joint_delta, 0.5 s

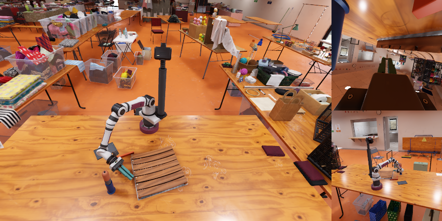R joints -7 67 81 52 89 1, 424 288 81, -15 93 -33, -98 -19 -11, 6. Camera 667 728 979, -61 -50 -62, -66 75 5

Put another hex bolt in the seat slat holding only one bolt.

R444595445625571517494
